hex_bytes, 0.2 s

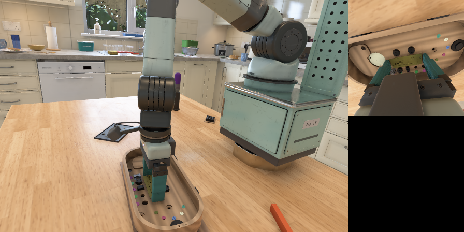R -29 334 429, -1 100 0, 32 1 -95, 88. Camera 370, 2 35 94, 100 -7 0

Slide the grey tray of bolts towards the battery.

8007FF78D8008008000FB
